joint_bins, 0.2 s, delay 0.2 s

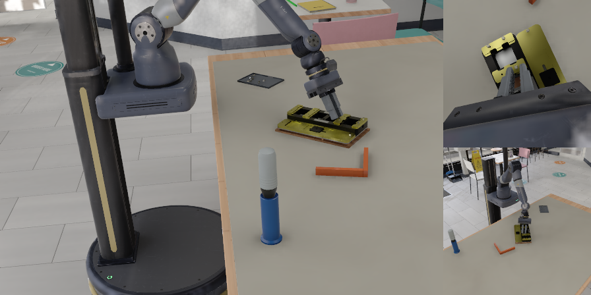R joints 16 57 85 -53 21 82, 586 -220 58, 31 -39 -86, -77 -64 2, 13. Torso joints 513. Base. Camera 230 -1797 763, 1 90 -44, 100 -5 -8

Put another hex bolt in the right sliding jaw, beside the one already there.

128 127 129 129 128 127 30 128 128 128 128
